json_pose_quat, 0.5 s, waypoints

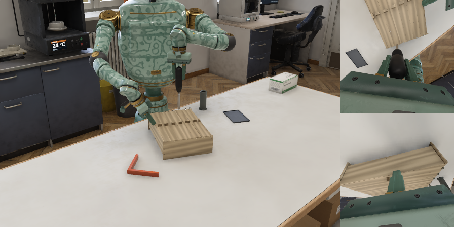R 568 -75 100, -4 51 -86, -100 -9 0, 0. L 430 77 271, 0 0 -100, -46 -89 0, 35. Base. Camera 2092 -255 834, -90 16 -41, 17 99 0
{"right": {"position": [0.568, -0.075, 0.100], "rotation": [0.179, -0.713, 0.650, 0.193], "gripper": 0.000}, "left": {"position": [0.430, 0.077, 0.271], "rotation": [0.000, 0.972, -0.236, 0.000], "gripper": 0.035}, "base": [0.000, 0.000, 0.000]}

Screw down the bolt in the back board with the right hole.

{"right": {"position": [0.567, -0.074, 0.096], "rotation": [0.177, -0.714, 0.650, 0.192]}, "left": {"position": [0.433, 0.076, 0.271], "rotation": [0.001, 0.972, -0.236, 0.000], "gripper": 0.000}}
